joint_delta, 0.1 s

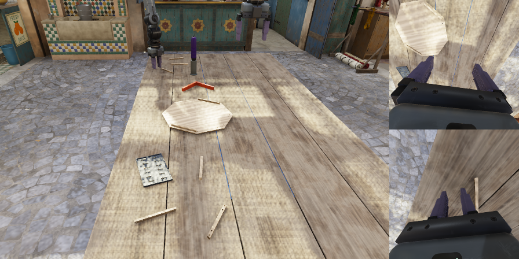R joints -51 27 -20 72 0 -16 -8, -120 -351 42, 0 0 -100, -66 75 0, 32. L joints 14 -5 -18 91 -1 -105 20, 486 89 360, 0 0 -100, 0 100 0, 94. Torso joints 741. Base. Camera 1530 -193 595, -84 5 -54, 5 100 1

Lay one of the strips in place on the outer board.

R493471480464537533481500
